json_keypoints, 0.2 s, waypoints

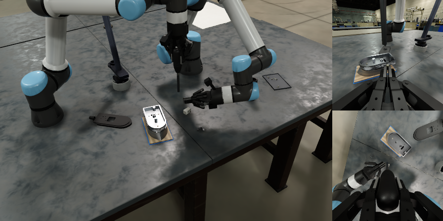R 435 114 337, -1 0 -100, -91 -42 1, 35. L 455 153 118, -56 -80 -19, -82 57 0, 2. Camera 1306 -401 865, -70 36 -62, 49 87 -5
{"right": {"points": [436.1, 114.1, 456.7, 460.2, 125.2, 336.4, 409.9, 101.8, 337.0]}, "left": {"points": [522.3, 249.6, 140.4, 445.7, 159.2, 118.0, 463.5, 146.8, 118.0]}}

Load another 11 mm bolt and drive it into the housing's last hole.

{"right": {"points": [436.0, 114.4, 428.7, 444.2, 117.7, 308.6, 426.1, 109.1, 308.8]}, "left": {"points": [510.2, 233.5, 140.0, 434.9, 142.2, 118.0, 451.3, 130.8, 118.0]}}
